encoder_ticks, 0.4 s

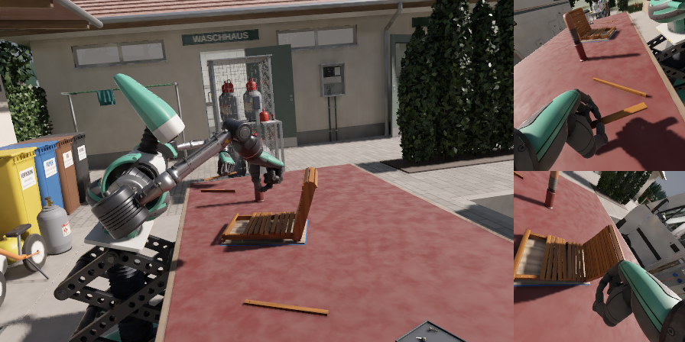R joints 153 89 -106 110 111 -79 -15, 491 -344 194, 0 0 -100, 77 64 0, 0, tips 17 40 106, 19 49 107, 7 44 66, -10 41 59, -21 40 53. L joints 86 91 -67 66 130 -106 -77, 382 548 45, -34 -16 -93, -43 90 0, 2, tips 18 -34 107, 19 -57 108, 7 -44 66, -10 -41 59, -22 -40 54. Torso joints 94. Base. Camera 355 -1294 481, 12 97 -22, 99 -14 -9
3787,3060,845,3299,3310,1145,1872,0,17,40,106,19,49,107,7,44,66,-10,41,59,-21,40,53,3022,3086,1281,2801,3528,843,1170,2,18,-34,107,19,-57,108,7,-44,66,-10,-41,59,-22,-40,54,94,0,0,2048

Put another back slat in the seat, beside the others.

3787,3060,845,3299,3310,1145,1872,0,18,42,105,19,48,106,7,44,66,-10,41,59,-21,40,53,3027,3189,1311,3085,3596,992,1398,0,18,-37,105,19,-54,107,7,-44,66,-10,-42,59,-21,-40,54,94,0,0,2048
